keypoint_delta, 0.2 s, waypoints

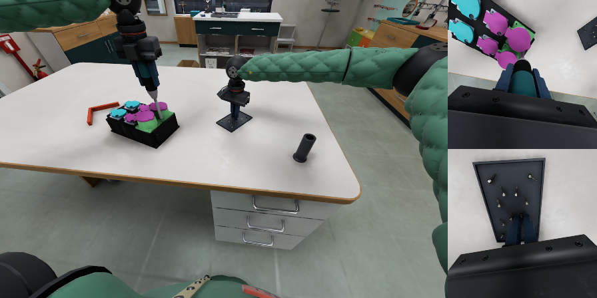R 52 440 645, 0 100 0, -83 0 55, 8. L -239 230 524, 0 100 0, 99 0 -12, 36. Base. Camera 455, 0 72 70, 100 0 0

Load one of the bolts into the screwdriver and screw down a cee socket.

R500501500504499498496499503 L500501500495500501507500500 B500500500
